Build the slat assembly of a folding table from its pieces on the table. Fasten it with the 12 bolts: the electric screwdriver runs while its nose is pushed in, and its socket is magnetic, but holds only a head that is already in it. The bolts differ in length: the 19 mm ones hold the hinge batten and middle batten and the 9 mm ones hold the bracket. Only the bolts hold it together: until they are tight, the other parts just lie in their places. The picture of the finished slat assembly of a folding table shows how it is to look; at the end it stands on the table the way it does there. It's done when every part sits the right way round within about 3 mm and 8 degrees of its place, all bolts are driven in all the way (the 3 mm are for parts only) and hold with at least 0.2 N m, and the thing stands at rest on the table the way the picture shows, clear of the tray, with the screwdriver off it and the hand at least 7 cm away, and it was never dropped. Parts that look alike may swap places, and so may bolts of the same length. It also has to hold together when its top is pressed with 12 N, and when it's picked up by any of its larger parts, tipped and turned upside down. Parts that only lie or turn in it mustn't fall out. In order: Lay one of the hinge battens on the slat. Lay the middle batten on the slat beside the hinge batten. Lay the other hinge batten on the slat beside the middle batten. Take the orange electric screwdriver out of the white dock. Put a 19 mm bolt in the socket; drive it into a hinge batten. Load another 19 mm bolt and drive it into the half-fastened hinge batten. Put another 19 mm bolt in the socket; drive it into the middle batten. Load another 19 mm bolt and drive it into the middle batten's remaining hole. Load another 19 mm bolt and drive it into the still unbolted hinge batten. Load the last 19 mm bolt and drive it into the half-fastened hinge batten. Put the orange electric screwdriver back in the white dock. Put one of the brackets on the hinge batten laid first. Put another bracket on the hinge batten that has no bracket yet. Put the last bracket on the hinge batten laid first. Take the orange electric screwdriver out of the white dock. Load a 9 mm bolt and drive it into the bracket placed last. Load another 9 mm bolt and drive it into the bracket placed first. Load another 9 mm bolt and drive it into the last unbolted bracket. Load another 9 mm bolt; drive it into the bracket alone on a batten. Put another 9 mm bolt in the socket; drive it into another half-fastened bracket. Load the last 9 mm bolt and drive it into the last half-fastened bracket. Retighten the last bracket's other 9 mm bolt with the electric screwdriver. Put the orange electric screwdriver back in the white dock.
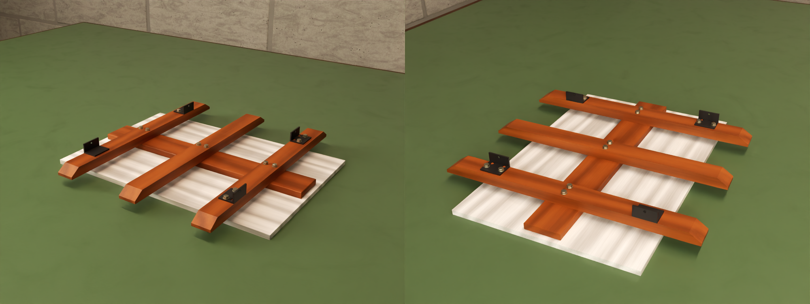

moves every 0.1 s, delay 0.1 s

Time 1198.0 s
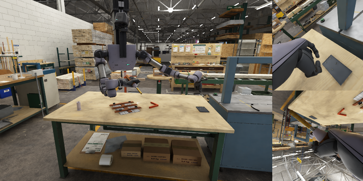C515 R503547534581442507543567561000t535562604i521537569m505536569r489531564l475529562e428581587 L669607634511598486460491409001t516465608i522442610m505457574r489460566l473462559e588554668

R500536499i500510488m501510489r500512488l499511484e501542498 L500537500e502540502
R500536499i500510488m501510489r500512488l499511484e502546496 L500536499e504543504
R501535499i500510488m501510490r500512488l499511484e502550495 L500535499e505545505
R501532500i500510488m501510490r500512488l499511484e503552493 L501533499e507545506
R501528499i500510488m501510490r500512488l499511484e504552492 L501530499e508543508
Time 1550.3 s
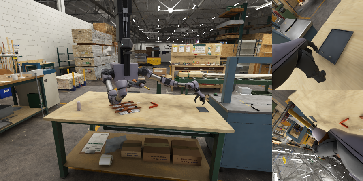C515 R516555567573440531548579539000t535563603i521537568m505536568r489532564l475529562e445612600 L678641653489599507416487552043t515494620i524414622m505457574r489460566l473462559e598593712

Ri499510489m503510489r502512488l500511485 L499513500500500501500
Ri499510489m503510490r502512488l500511485 L500508499
Ri499510489m503510490r502512488l500511484 L499504498
Ri499509488m503510489r502512488l500511484 L498503497
Ri499509488m503510489r502512488l500511484 L497504496
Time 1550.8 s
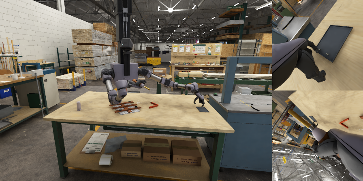C515 R516554567573440531548578539000t535563603i521537568m505536568r489532564l475529562e445612600 L677646653488599507416486552043t515494620i524415622m505457574r489460566l473462559e597596712

Ri499509488m503510489r502512488l500511484 L497504496i500498500
Ri499510489m503510489r502512488l500511484 L497505496
Ri499510489m503510490r502512488l500511484 L499502496
Ri499510489m503510490r502512488l500511484 Li500499500
Ri499509488m503510490r502512488l500511484 L499501497
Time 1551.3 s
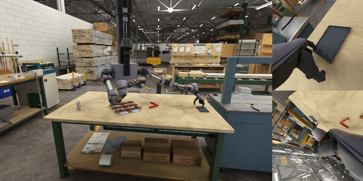C515 R516555567573439531548578539000t535563603i521537568m505536568r489532564l475529562e445612600 L677647652488599507416486552043t515494620i524415622m505457574r489460566l473462559e596597710

Ri499509488m503510489r502512488l500511484 L499502496
Ri499509488m503510489r502512488l500511484 L499502495i500498500
Ri499510488m503510489r502512488l500511485 L499501496
Ri499510489m503510489r502512488l500511485 L499499497
Ri499510489m503510490r502512488l500511484 L499495499i500498500
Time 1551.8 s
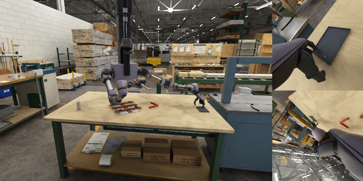C515 R516555567573439531548578539000t535563603i521537568m505536568r489532564l475529562e445612600 L677647650488599507416486552043t515494620i524415621m505457574r489460566l473462559e596598708

Ri499509489m503510490r502512488l500511484 L500490500t500496495i500503495
Ri499509488m503510489r502512488l500511484 L502486500500500499500t500493490i500508490
Ri499509488m503510489r502512488l500511484 L506488498499500498500t500490489i499510489
Ri499509488m503510489r502512488l500511484 L511493496498500497500t500490493i499510493
Ri499510489m503510490r502512488l500511484 L514498495498500497500t500489497i499510497
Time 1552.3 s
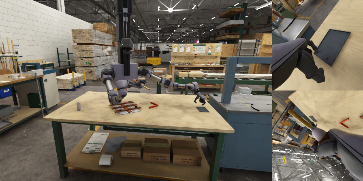C515 R516555567573440531548578539000t535563603i521537568m505536568r489532564l475529562e445612600 L678643650489599507416487552032t516486611i524421612m505457574r489460566l473462559e597597708

Ri499510489m503510490r502512488l500511484 L515500494498500496500t500490499i499510499
Ri499510489m503510490r502512488l500511484 L515501494498500496500t500490500i499511500
Ri499509488m503510489r502512488l500511484 L515500495497500496500t500492500i499511500
Ri499509488m503510489r502512488l500511484 L515500494497500496500i500505500
Ri499509488m503510489r502512488l500511484 L515501495498500495500t500496500i500504500
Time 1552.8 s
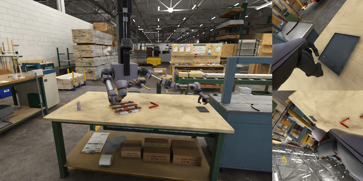C515 R516555567573440531548578539000t535563603i521537568m505536568r489532564l475529562e445612600 L685642647495600503415494553009t516471609i522438610m505457574r489460566l473462559e597598700

Ri499510489m503510489r502512488l500511485 L511502495498500496500i500501500
Ri499510489m503510490r502512488l500511485 Lt500500498i499508497m500500499r500499499l500500499
Ri499510489m503510490r502512488l500511484 Lt502489493i499515491m500500497r500500497l500500498
Ri499509488m503510489r502512488l500511484 Lt503482489i499519487r500500497l500500497
Ri499509488m503510489r502512488l500511484 Lt502486494i499510494m500500497r500500497
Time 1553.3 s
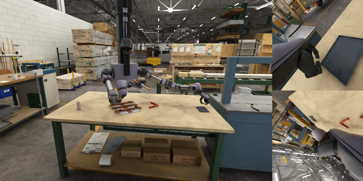C515 R516555567573440531548578539000t535563603i521537568m505536568r489532564l475529562e445612600 L690643645499600500415500553000t516466607i521448606m505457573r489460565l473462558e597597695

Ri499509488m503510489r502512488l500511484 Lt499503504i501491505m500500502r500500503l500500502
Ri499510489m503510489r502512488l500511484 Lm500500503
Ri499510489m503510490r502512488l500511484
Ri499510489m503510490r502512488l500511484
Ri499509488m503510490r502512488l500511484
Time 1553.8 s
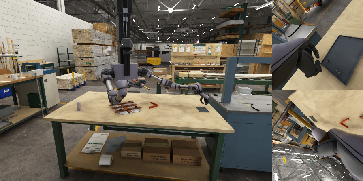C515 R516555567573440531548578539000t535563603i521537568m505536568r489532564l475529562e445612600 L690643645500600500415500553000t516464608i522443609m505457574r489460566l473462559e597598695

Ri499509488m503510489r502512488l500511484 Lt500501500
Ri499509488m503510489r502512488l500511484
Ri499510489m503510489r502512488l500511485
Ri499510489m503510490r502512488l500511485
Ri499510489m503510490r502512488l500511484
Ri499509488m503510489r502512488l500511484
Ri499509488m503510489r502512488l500511484
Ri499509488m503510489r502512488l500511484
Ri499510489m503510489r502512488l500511484
Ri499510489m503510490r502512488l500511484
Ri499510489m503510490r502512488l500511484
Ri499509488m503510490r502512488l500511484
Ri499509488m503510489r502512488l500511484
Ri499509488m503510489r502512488l500511484
Ri499510489m503510489r502512488l500511485
Ri499510489m503510490r502512488l500511485
Ri499510489m503510490r502512488l500511484
Ri499509488m503510489r502512488l500511484
Ri499509488m503510489r502512488l500511484
Ri499509488m503510489r502512488l500511484
Ri499510489m503510489r502512488l500511484
Ri499510489m503510490r502512488l500511484
Ri499510489m503510490r502512488l500511484
Ri499509488m503510490r502512488l500511484
Ri499509488m503510489r502512488l500511484
Ri499509488m503510489r502512488l500511484
Ri499510489m503510489r502512488l500511485
Ri499510489m503510490r502512488l500511485
Ri499510489m503510490r502512488l500511484
Ri499509488m503510489r502512488l500511484
Ri499509488m503510489r502512488l500511484
Ri499509488m503510489r502512488l500511484
Ri499510489m503510490r502512488l500511484 L499503498499499499500
Ri499510489m503510490r502512488l500511484 L495511494496498497500
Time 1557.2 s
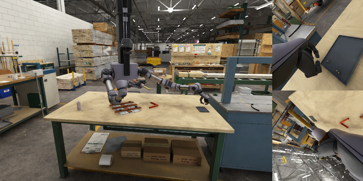C515 R516555567573440531548578539000t535563603i521537568m505536568r489532564l475529562e445612600 L690643645500600500415500553001t515465608i522442609m505457574r489460566l473462559e597598695

Ri499510489m503510490r502512488l500511484 L491518491494498496500
Ri499509488m503510489r502512488l500511484 L492519494495499497500
Ri499509488m503510489r502512488l500511484 L496515496497500499500
Ri499509488m503510489r502512488l500511484 L500510498
Ri499510489m503510489r502512488l500511485 L500506499499500500500
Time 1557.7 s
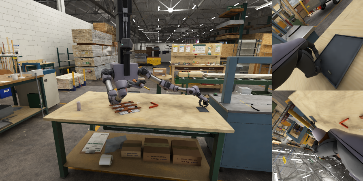C515 R516555567573440531548579539000t535563603i521537568m505536568r489532564l475529562e445612600 L687650642504600493414507551001t515465608i522442609m505457574r489460566l473462559e594603700

Ri499510489m503510490r502512488l500511485
Ri499510489m503510490r502512488l500511484 L500501500
Ri499509488m503510489r502512488l500511484
Ri499509488m503510489r502512488l500511484
Ri499509488m503510489r502512488l500511484
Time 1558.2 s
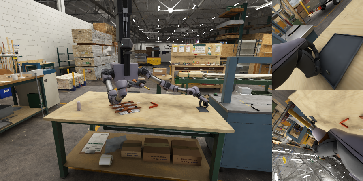C515 R516555567573440531548578539000t535563603i521537568m505536568r489532564l475529562e445612600 L687652642504600493414507551001t516465608i522442609m505457574r489460566l473462559e594603699

Ri499510489m503510490r502512488l500511484
Ri499510489m503510490r502512488l500511484
Ri499510489m503510490r502512488l500511484
Ri499509488m503510489r502512488l500511484 L500501500
Ri499509488m503510489r502512488l500511484
Ri499509488m503510489r502512488l500511484 Lt500500501
Ri499510489m503510490r502512488l500511485
Ri499510489m503510490r502512488l500511485
Ri499510489m503510490r502512488l500511484
Ri499509488m503510489r502512488l500511484
Ri499509488m503510489r502512488l500511484
Ri499509488m503510489r502512488l500511484 Lt500499500i500501500
Ri499510489m503510489r502512488l500511484 Lt500498499
Ri499510489m503510490r502512488l500511484 Lt500496498i500503499m500500498r500500498l500500499
Ri499510489m503510490r502512488l500511484 Lm500500497r500500497l500500497
Ri499509489m503510490r502512488l500511484 Li500502499m500500497r500500497
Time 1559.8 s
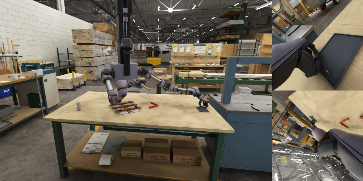C515 R516555567573440531548578539000t535563603i521537568m505536568r489532564l475529562e445612600 L687652642504600493414507551000t516463608i522444609m505457573r489460565l473462559e594603699

Ri499509488m503510489r502512488l500511484 L500500500m500500497r500500497
Ri499509488m503510489r502512488l500511484 Lt500498500i500501500m500500497r500500497l500500498
Ri499509488m503510489r502512488l500511484 Lm500500497r500500497
Ri499510489m503510489r502512488l500511485 Li500501500m500500497r500499498l500499498
Ri499510489m503510490r502512488l500511485 Lt500498500i500501500r500499498
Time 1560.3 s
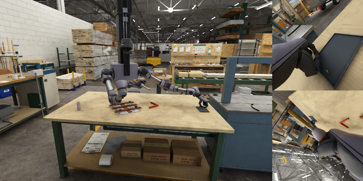C515 R516555567573440531548578539000t535563603i521537568m505536568r489532564l475529562e445612600 L687652642504600493414507551000t516461607i522446608m505456568r489460560l473462555e594603699

Ri499510489m503510490r502512488l500511484 Li500501500m500499498r500499499l500499499
Ri499509488m503510489r502512488l500511484 Li500501500r500499499
Ri499509488m503510489r502512488l500511484 Lt500499500i500502500
Ri499509488m503510489r502512488l500511484 Lt500499500
Ri499510489m503510490r502512488l500511484
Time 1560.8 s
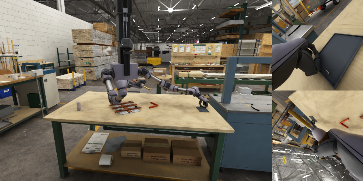C515 R516555567573440531548578539000t535563603i521537568m505536568r489532564l475529562e445612600 L687652642504600493414507551000t516460607i521447608m505455566r488458559l473461554e594603699

Ri499510489m503510490r502512488l500511484 Lt500498499
Ri499510489m503510490r502512488l500511484 Li500502499
Ri499509489m503510489r502512488l500511484
Ri499509488m503510489r502512488l500511484
Ri499509488m503510489r502512488l500511484
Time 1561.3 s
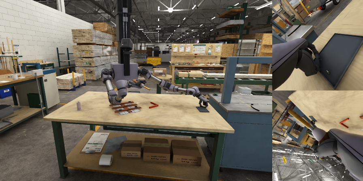C515 R516555567573440531548578539000t535563603i521537568m505536568r489532564l475529562e445612600 L687651642504600493414507551000t515459607i521448608m505455566r488458559l473461554e594603699

Ri499509488m503510489r502512488l500511484
Ri499510489m503510490r502512488l500511485
Ri499510489m503510490r502512488l500511485
Ri499510489m503510490r502512488l500511484
Ri499509489m503510489r502512488l500511484
Ri499509488m503510489r502512488l500511484
Ri499509488m503510489r502512488l500511484
Ri499509488m503510489r502512488l500511484
Ri499510489m503510490r502512488l500511484
Ri499510489m503510490r502512488l500511485
Ri499510489m503510490r502512488l500511485
Ri499509489m503510489r502512488l500511484
Ri499509488m503510489r502512488l500511484
Ri499509488m503510489r502512488l500511484
Ri499509488m503510489r502512488l500511484
Ri499510489m503510490r502512488l500511484
Ri499510489m503510490r502512488l500511484
Ri499510489m503510490r502512488l500511484
Ri499509489m503510489r502512488l500511484
Ri499509488m503510489r502512488l500511484
Ri499509488m503510489r502512488l500511484
Ri499510489m503510490r502512488l500511484
Ri499510489m503510490r502512488l500511485
Ri499510489m503510490r502512488l500511485
Ri499509488m503510489r502512488l500511484
Ri499509488m503510489r502512488l500511484
Ri499509488m503510489r502512488l500511484
Ri499510489m503510490r502512488l500511484 L499500499
Ri499510489m503510490r502512488l500511484 L498500498
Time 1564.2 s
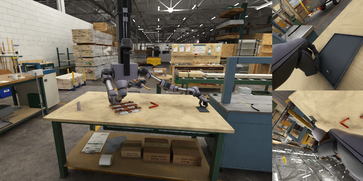C515 R516555567573440531548578539000t535563603i521537568m505536568r489532564l475529562e445612600 L687651642504600493414507551000t515459607i521448608m505455566r488458559l473461554e594603700

Ri499510489m503510490r502512488l500511484 L497500498
Ri499509489m503510489r502512488l500511484 L496500498
Ri499509488m503510489r502512488l500511484 L496500498
Ri499509488m503510489r502512488l500511484 L496500497
Ri499510489m503510489r502512488l500511484 L496500496
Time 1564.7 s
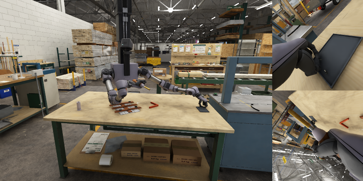C515 R516555567573440531548578539000t535563603i521537568m505536568r489532564l475529562e445612600 L686651641504600493414507551000t515459607i521448608m505455566r488458559l473461554e593604701

Ri499510489m503510490r502512488l500511485 L496500496
Ri499510489m503510490r502512488l500511485 L496500495
Ri499509489m503510490r502512488l500511484 L495500495
Ri499509488m503510489r502512488l500511484 L495501495500496500500
Ri499509488m503510489r502512488l500511484 L496501496500491500500
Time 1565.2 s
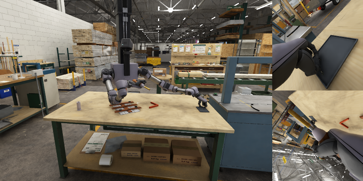C515 R516555567573440531548578539000t535563603i521537568m505536568r489532564l475529562e445612600 L683651639504600493414507551000t515459607i521448608m505455566r488458559l473461554e593605701

Ri499509488m503510489r502512488l500511484 L496501496500487500500t501498500
Ri499510489m503510489r502512488l500511484 L496501495500484500500
Ri499510489m503510490r502512488l500511484 L496500495500483500500
Ri499510489m503510490r502512488l500511484 L495500495500483500500
Ri499509489m503510490r502512488l500511484 L496501495500484500500
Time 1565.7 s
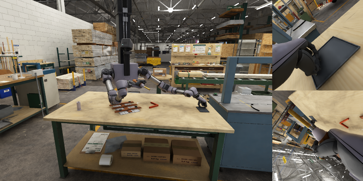C515 R516555567573439531548578539000t535563603i521537568m505536568r489532564l475529562e445612600 L682651637506600493405507530000t515459608i521448608m505455566r488458559l473461554e590609698

Ri499509488m503510489r502512488l500511484 L497501495500484500500
Ri499509488m503510489r502512488l500511484 L498501495500485500500
Ri499509488m503510489r502512488l500511485 L498500496501487500500
Ri499510489m503510490r502512488l500511485 L498500498501492500500
Ri499510489m503510490r502512488l500511484
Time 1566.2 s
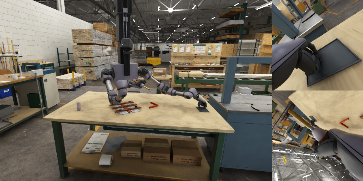C515 R516555567573439531548578539000t535563603i521537568m505536568r489532564l475529562e445612600 L680651635507600495400507502000t516459608i521448608m505455566r488458559l473461554e587612688

Ri499510489m503510490r502512488l500511484 L500501500
Ri499509489m503510489r502512488l500511484
Ri499509488m503510489r502512488l500511484
Ri499509488m503510489r502512488l500511484
Ri499510489m503510489r502512488l500511484
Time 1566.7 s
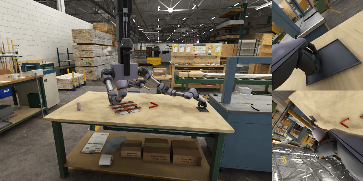C515 R516555567573440531548578539000t535563603i521537568m505536568r489532564l475529562e445612600 L680652635507600496400507501000t516459608i521448608m505455566r488458559l473461554e587612688

Ri499510489m503510490r502512488l500511485
Ri499510489m503510490r502512488l500511485
Ri499509489m503510490r502512488l500511484
Ri499509488m503510489r502512488l500511484
Ri499509488m503510489r502512488l500511484
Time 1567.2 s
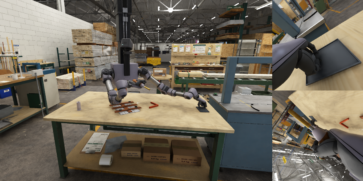C515 R516555567573440531548578539000t535563603i521537568m505536568r489532564l475529562e445612600 L680652635507600496400507501000t516459608i521448608m505455566r488458559l473461554e587612688

Ri499509488m503510489r502512488l500511484
Ri499510489m503510490r502512488l500511484
Ri499510489m503510490r502512488l500511484
Ri499510489m503510490r502512488l500511484
Ri499509489m503510489r502512488l500511484
Ri499509488m503510489r502512488l500511484 Lt500501500i500499501m500501502r500501502l500500501
Ri499509488m503510489r502512488l500511484 Lt500504500i500496501m500501505r500501505l500501504
Ri499510489m503510490r502512488l500511484 Lt500506501i501494502m500500506r500501506l500501505
Ri499510489m503510490r502512488l500511485 Li500494501m500500506r500501505l500501504
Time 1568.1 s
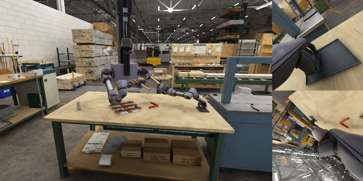C515 R516555567573440531548578539000t535563603i521537568m505536568r489532564l475529562e445612600 L680652635507600496400507501000t515460608i521447608m505456568r489459561l473462555e587612688

Ri499510489m503510490r502512488l500511485
Ri499509488m503510489r502512488l500511484 L501498501499500501500t500503501i500499500l500500501
Ri499509488m503510489r502512488l500511484 L501490504497501503500
Ri499509488m503510489r502512488l500511484 L502483507494502505500
Ri499510489m503510490r502512488l500511484 L504481509491503507500
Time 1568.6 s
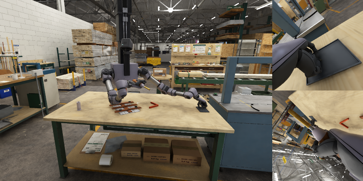C515 R516555567573440531548579539000t535563603i521537568m505536568r489532564l475529562e445612600 L680650636505600494400505501001t516465609i522442610m505456574r489460566l473462559e588611689

Ri499510489m503510490r502512488l500511484 L504484509490504508500t500499500
Ri499510489m503510490r502512488l500511484 L502490505493503506500
Ri499509489m503510489r502512488l500511484 L500496501
Ri499509489m503510489r502512488l500511484
Ri499509488m503510489r502512488l500511484
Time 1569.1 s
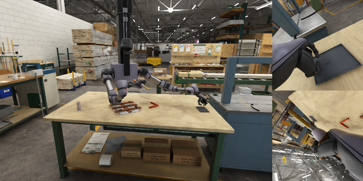C515 R516555567573440531548578539000t535563603i521537568m505536568r489532564l475529562e445612600 L681644638495598482400496506001t516465609i522442610m505456574r489460566l473462559e593605698

Ri499509488m503510489r502512488l500511484
Ri499510489m503510490r502512488l500511485
Ri499510489m503510490r502512488l500511485
Ri499510489m503510490r502512488l500511484
Ri499509488m503510489r502512488l500511484
Ri499509488m503510489r502512488l500511484
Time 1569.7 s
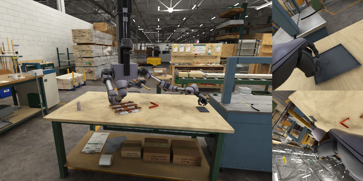C515 R516555567573440531548578539000t535563603i521537568m505536568r489532564l475529562e445612600 L681644638495598482400496506001t516465609i522442610m505456574r489460566l473462559e593605698

Ri499509489m503510489r502512488l500511484
Ri499510489m503510490r502512488l500511484
Ri499510489m503510490r502512488l500511484
Ri499510489m503510490r502512488l500511484
Ri499509488m503510489r502512488l500511484
Ri499509488m503510489r502512488l500511484
Ri499509488m503510489r502512488l500511484
Ri499510489m503510490r502512488l500511485
Ri499510489m503510490r502512488l500511485
Ri499510489m503510490r502512488l500511484
Ri499509489m503510489r502512488l500511484
Ri499509488m503510489r502512488l500511484
Ri499509488m503510489r502512488l500511484
Ri499510489m503510489r502512488l500511484
Ri499510489m503510490r502512488l500511484
Ri499510489m503510490r502512488l500511485
Ri499509489m503510490r502512488l500511485
Ri499509488m503510489r502512488l500511484
Ri499509488m503510489r502512488l500511484
Ri499509488m503510489r502512488l500511484
Ri499510489m503510490r502512488l500511484
Ri499510489m503510490r502512488l500511484
Ri499510489m503510490r502512488l500511484
Ri499509489m503510489r502512488l500511484
Ri499509489m503510489r502512488l500511484
Ri499509489m503510489r502512488l500511484
Ri499510488m503510490r502512488l500511484
Ri499510488m503510490r502512488l500511485
Ri499509489m503510490r502512488l500511485
Ri499509489m503510489r502512488l500511484
Ri499509489m503510489r502512488l500511484
Ri499509488m503510489r502512488l500511484 L500500499500502500500
Ri499509488m503510489r502512488l500511484 L500500498500508500500
Ri499510489m503510490r502512488l500511484 L501499497500515500500
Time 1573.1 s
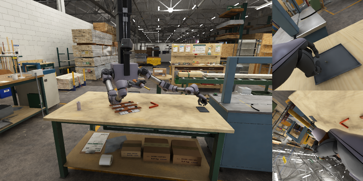C515 R516555567573440531548578539000t535563603i521537568m505536568r489532564l475529562e445612600 L681644638495598482400496506001t516465609i522442610m505456574r489460566l473462559e593605698

Ri499510489m503510490r502512488l500511484 L502499496500522500500
Ri499510489m503510490r502512488l500511484 L503499494500526500500
Ri499509489m503510489r502512488l500511484 L503499494500527500500
Ri499509488m503510489r502512488l500511484 L503499494500525500500
Ri499509488m503510489r502512488l500511484 L503500496500521500500
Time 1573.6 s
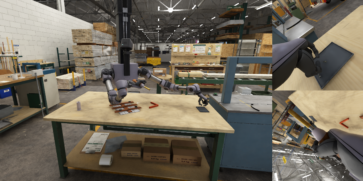C515 R516555567573440531548578539000t535563603i521537568m505536568r489532564l475529562e445612600 L681644636489598486410496543001t516465609i522442610m505456574r489460566l473462559e595600697

Ri499510489m503510490r502512488l500511485 L502501497500516500500
Ri499510489m503510490r502512488l500511485 L501500498
Ri499510489m503510490r502512488l500511484 L500500499
Ri499509488m503510489r502512488l500511484 L500500500500500500500
Ri499509488m503510489r502512488l500511484
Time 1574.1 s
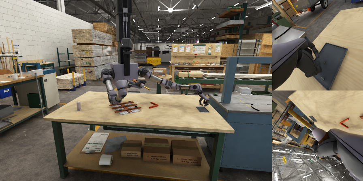C515 R516555567573439531548578539000t535563603i521537568m505536568r489532564l475529562e445612600 L682644635486598489422496562001t516465609i522442610m505456574r489460566l473462559e597596691

Ri499509488m503510489r502512488l500511484
Ri499510489m503510490r502512488l500511484
Ri499510489m503510490r502512488l500511484
Ri499510489m503510490r502512488l500511485
Ri499509489m503510489r502512488l500511484
Ri499509489m503510489r502512488l500511484 L500500500
Ri499509488m503510489r502512488l500511484
Ri499510488m503510490r502512488l500511484
Ri499510489m503510490r502512488l500511484
Ri499510489m503510490r502512488l500511484
Ri499510489m503510489r502512488l500511484
Ri499509488m503510489r502512488l500511484
Ri499509488m503510489r502512488l500511484
Ri499509489m503510490r502512488l500511485
Ri499510489m503510490r502512488l500511485
Ri499510489m503510490r502512488l500511484
Ri499510489m503510489r502512488l500511484
Ri499509488m503510489r502512488l500511484
Ri499509488m503510489r502512488l500511484
Ri499509489m503510490r502512488l500511484
Ri499510489m503510490r502512488l500511485
Ri499510489m503510490r502512488l500511485
Ri499510489m503510489r502512488l500511484
Ri499509488m503510489r502512488l500511484
Ri499509488m503510489r502512488l500511484
Ri499509488m503510490r502512488l500511484
Ri499510489m503510490r502512488l500511484
Ri499510489m503510490r502512488l500511484
Ri499510489m503510490r502512488l500511484
Ri499509489m503510489r502512488l500511484
Ri499509489m503510489r502512488l500511484
Ri499509489m503510489r502512488l500511484
Ri499510488m503510490r502512488l500511484
Ri499510488m503510490r502512488l500511485
Ri499509489m503510490r502512488l500511485
Ri499510489m503510489r502512488l500511484
Ri499509489m503510489r502512488l500511484
Ri499509488m503510489r502512488l500511484
Ri499509488m503510490r502512488l500511484 L498503498
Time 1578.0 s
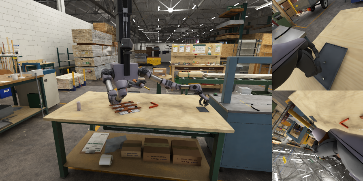C515 R516555567573440531548578539000t535563603i521537568m505536568r489532564l475529562e445612600 L682644635486598488422496562001t516465609i522442610m505456574r489460566l473462559e597596691

Ri499510489m503510490r502512488l500511484 L495507496500501500500
Ri499510489m503510490r502512488l500511484 L493512495500502500500
Ri499510489m503510489r502512488l500511484 L494513496
Ri499509488m503510489r502512488l500511484 L496512498
Ri499509488m503510489r502512488l500511484 L499509499
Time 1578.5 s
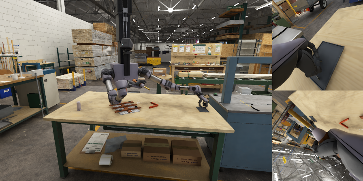C515 R516555567573440531548579539000t535563603i521537568m505536568r489532564l475529562e445612600 L680649633486598489423496564001t516465609i522442610m505456574r489460566l473462559e596599691

Ri499509489m503510490r502512488l500511485 L500507500
Ri499510489m503510490r502512489l500511485 L500505500
Ri499510489m503510490r502512488l500511484 L500504500
Ri499510489m503510489r502512488l500511484 L500502500
Ri499509488m503510489r502512488l500511484
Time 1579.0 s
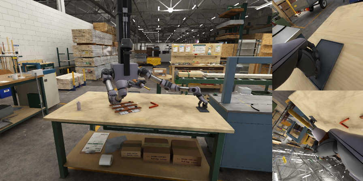C515 R516555567573440531548578539000t535563603i521537568m505536568r489532564l475529562e445612600 L679652633486598489423496564001t516465609i522442610m505456574r489460566l473462559e595600691

Ri499509488m503510489r502512488l500511484
Ri499509488m503510490r502512488l500511484 Lt500501500
Ri499510489m503510490r502512488l500511484
Ri499510489m503510490r502512488l500511484 Lt500501499
Ri499510489m503510489r502512488l500511484 L500501500
Ri499509489m503510489r502512488l500511484
Ri499509488m503510489r502512488l500511484 L500501500
Ri499509488m503510489r502512488l500511484 L500502500
Ri499510489m503510490r502512488l500511484
Ri499510489m503510490r502512488l500511484 L500502500t500500501
Ri499510489m503510490r502512488l500511484
Ri499509489m503510489r502512488l500511484 Lt500499501
Ri499509488m503510489r502512488l500511484 Li500499501
Ri499509488m503510489r502512488l500511484
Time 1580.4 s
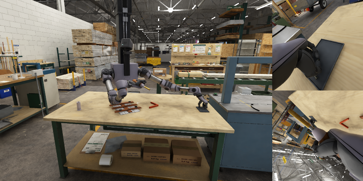C515 R516555567573440531548578539000t535563603i521537568m505536568r489532564l475529562e445612600 L680652633486598489423496564000t516465608i522442609m505456574r489460566l473462559e595600690

Ri499510488m503510490r502512488l500511484 Lt500499501i500501501
Ri499510489m503510490r502512488l500511485 L499502500t500499500i500501500
Ri499510489m503510490r502512488l500511485 L499503499t500497499i500503499m500500497r500499498l500500498
Ri499510489m503510489r502512488l500511484 Lr500500497
Ri499509489m503510489r502512488l500511484 Lm500500497l500500497
Ri499509488m503510489r502512488l500511484 Li500501500m500500497r500500497
Ri499509488m503510489r502512488l500511484 Lt500499500i500501500m500500497r500500497l500500498
Ri499509488m503510490r502512488l500511484 Lm500500497l500500498
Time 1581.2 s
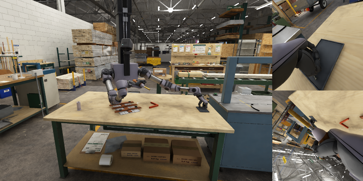C515 R516555567573440531548578539000t535563603i521537568m505536568r489532564l475529562e445612600 L680652633486598489423496564000t516462607i522445608m505456570r489460563l473462556e595600690

Ri499510489m503510490r502512488l500511484 Lt500499500i500501500m500500497r500499498l500499498
Ri499510489m503510490r502512488l500511484 Lt500499500i500501500
Ri499510489m503510489r502511488l500511484 Lr500499499l500499499
Ri499509489m503510489r502511488l500511484 Lt500499500i500501500
Ri499509489m503510489r502511488l500511484
